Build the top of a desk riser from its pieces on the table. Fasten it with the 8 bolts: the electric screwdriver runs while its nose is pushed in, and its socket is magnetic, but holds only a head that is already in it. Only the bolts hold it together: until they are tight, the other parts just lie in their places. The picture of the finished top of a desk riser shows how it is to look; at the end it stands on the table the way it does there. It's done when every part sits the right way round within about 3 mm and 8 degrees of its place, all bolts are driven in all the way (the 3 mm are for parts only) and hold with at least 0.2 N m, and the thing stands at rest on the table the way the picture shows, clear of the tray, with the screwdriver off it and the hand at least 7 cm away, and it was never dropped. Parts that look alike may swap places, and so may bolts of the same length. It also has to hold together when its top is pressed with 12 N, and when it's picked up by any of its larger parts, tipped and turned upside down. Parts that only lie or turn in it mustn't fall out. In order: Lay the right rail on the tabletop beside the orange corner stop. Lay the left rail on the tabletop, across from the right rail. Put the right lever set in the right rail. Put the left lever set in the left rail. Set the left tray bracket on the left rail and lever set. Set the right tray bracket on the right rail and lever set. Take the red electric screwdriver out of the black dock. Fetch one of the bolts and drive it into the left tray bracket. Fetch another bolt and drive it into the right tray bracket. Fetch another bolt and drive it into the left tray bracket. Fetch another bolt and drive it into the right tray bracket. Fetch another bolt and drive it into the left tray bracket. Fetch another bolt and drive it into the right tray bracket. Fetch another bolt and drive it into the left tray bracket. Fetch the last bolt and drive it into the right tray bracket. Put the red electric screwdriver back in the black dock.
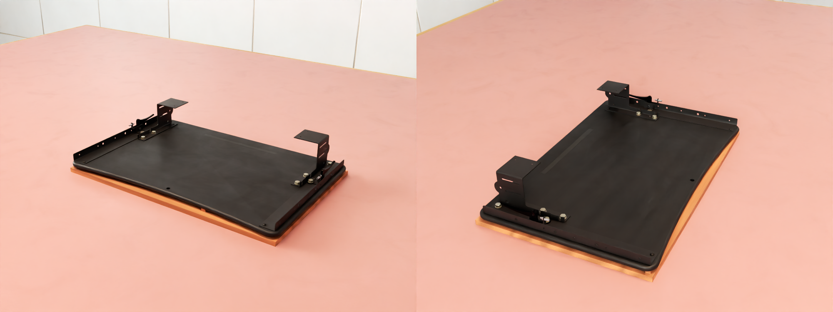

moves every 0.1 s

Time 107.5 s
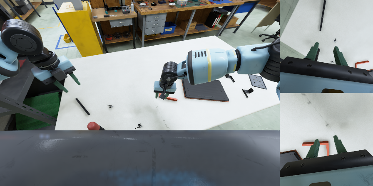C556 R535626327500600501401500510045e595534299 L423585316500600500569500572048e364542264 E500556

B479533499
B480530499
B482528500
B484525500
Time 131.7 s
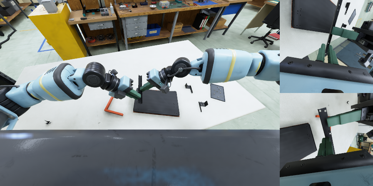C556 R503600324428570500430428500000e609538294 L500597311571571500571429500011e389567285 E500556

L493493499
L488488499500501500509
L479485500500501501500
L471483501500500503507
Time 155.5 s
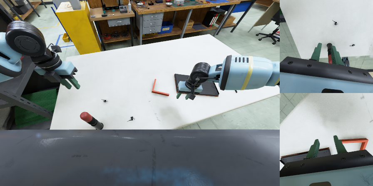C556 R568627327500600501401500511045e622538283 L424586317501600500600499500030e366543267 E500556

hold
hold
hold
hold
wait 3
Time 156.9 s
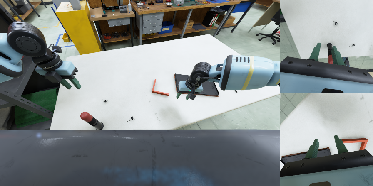C556 R569626327500600501401500511049e623538283 L424587318501600500600499499035e367544267 E500556

R504483495 L504515505500503500500
R507473493500500500503 L505524507500505499508
R510465491 L507533509501506499500
R512459490500500500504 L508540511501507499506
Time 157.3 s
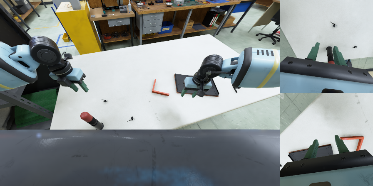C556 R572613323500600501401499511056e627533278 L427599321502600500600498492049e368548269 E500556

R512456489e514482480 L510543512501507499500
R512455488499500500503 L511545513501507499507e510516511
R511458488e511488481 L510545513501508499500
R510460492 L509541515502508499504e513513509
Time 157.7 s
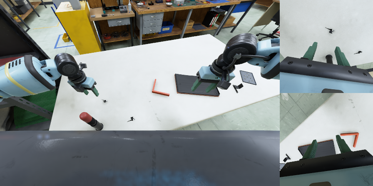C556 R577593317499600501401499511059e633524267 L432618326504600501598497480060e373554273 E500556

R509476492e506497489 L508545510500507500500
R504479497 L507532512501506499500
R503496496 L505531504499505500500e509512505
R501495500 L503515506501503500500
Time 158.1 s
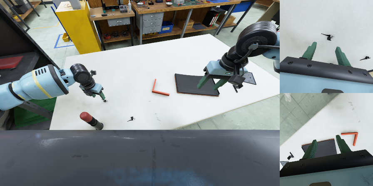C556 R579586317499600501401499511059e635524264 L435632331504600501596496472060e378562277 E500556

L502510502
L501506499500500500505
hold
L499500500500500500497
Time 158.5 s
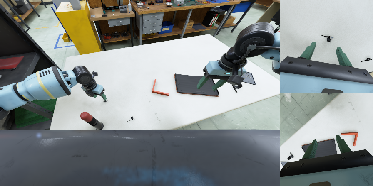C556 R579587317499600500401499511059e635523264 L435634331504600501596496471065e379563278 E500556

hold
L500500500
hold
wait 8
L500500500500500500497
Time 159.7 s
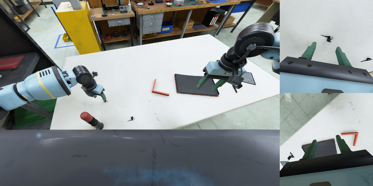C556 R579587317500600500401500511059e635523264 L435634331504600501596496471062e379563278 E500556

L501502499
L501504499500500500497
L502509499
L503513498500500500497
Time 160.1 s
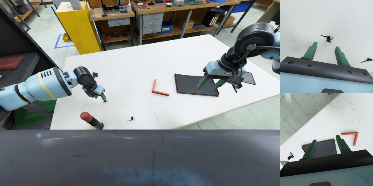C556 R579587317500600500401499511059e635523264 L435636331504600501596496471056e379564278 E500556

L504516498
L504517498500500500497
L504516498
L502514499501500500497
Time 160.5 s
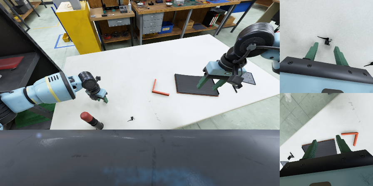C556 R579587317500600500401500511059e635523264 L437643330504600501596496471050e381567278 E500556

L501510499
L501507499500500500497
L500504500
L500503500500500500497
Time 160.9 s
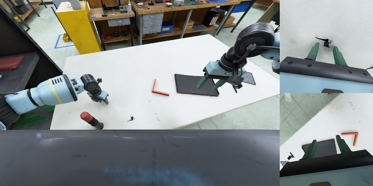C556 R579587317500600500401500511059e635523264 L438647330504600501596496471044e382569278 E500556

hold
L500501500500500500497
L500500500
L500500500500500500497
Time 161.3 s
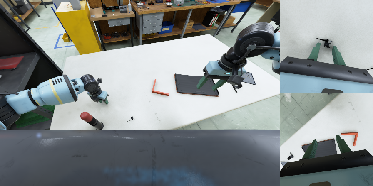C556 R579587317500600500401499511059e635523264 L437647330504600502596496471038e382569278 E500556

hold
L500500500500500500497
hold
L500500500500500500497
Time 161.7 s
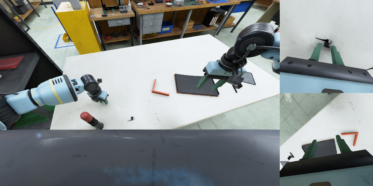C556 R579587317500600500401499511059e635523264 L437647330504600502596496471032e382569278 E500556

hold
L500500500500500500497
hold
L500500500500500500497
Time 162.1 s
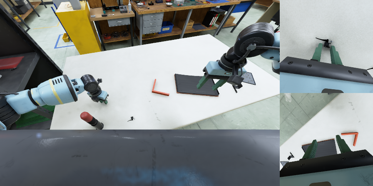C556 R579587317500600500401499511059e635523264 L437647330504600502596496471026e382569278 E500556

hold
L500500500500500500497
hold
L500500500500500500497
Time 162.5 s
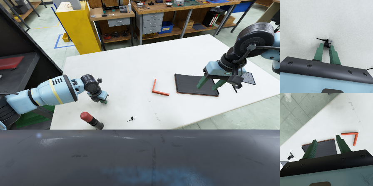C556 R579587317500600500401499511059e635523264 L437647330504600502596496471020e382569278 E500556

hold
L500500500500500500497
hold
L500500500500500500497
hold
hold
L500500500500500500497
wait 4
L500499500
L500498500
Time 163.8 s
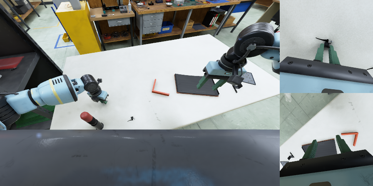C556 R579587317500600500401499511059e635523264 L437647330504600502596496471017e382569278 E500556

L500494500
L500489500
L500483501
L500477500
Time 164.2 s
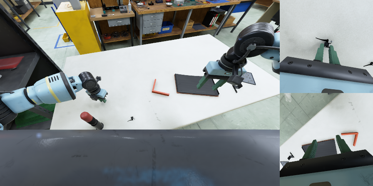C556 R579587317500600500401499511059e635523264 L437641330504600502596496471017e381568278 E500556

L500471500e494485501
L500467500
L499468500
L500473500
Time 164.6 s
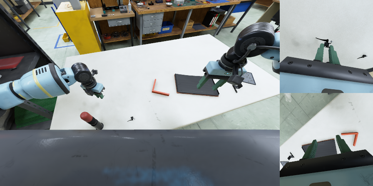C556 R579587317500600500401499511059e635523264 L437627330504600502596496471017e378561278 E500556

L501481500
L500487500
L499492500
hold
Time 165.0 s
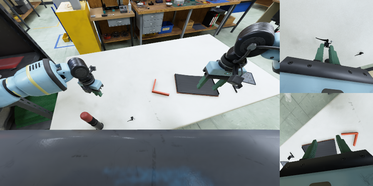C556 R579587317500600500401499511059e635523264 L437622330504600502596496471017e378559278 E500556

hold
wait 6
B501499500
B504495500
B508488500
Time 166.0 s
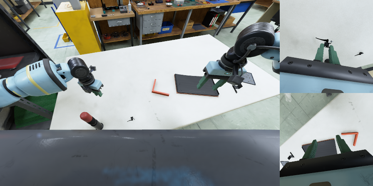C556 R579586317500600500401500511059e636523265 L437622330504600502596496471017e378559279 E500556

B513480500
B517474500
B520470499
B522469499
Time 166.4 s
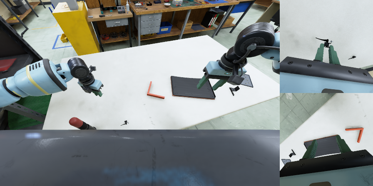C556 R579587317500600500401500511059e635523264 L437622330504600502596496471017e378559278 E500556

B522469500
B521470500
L500500500 B518474500
B514479500
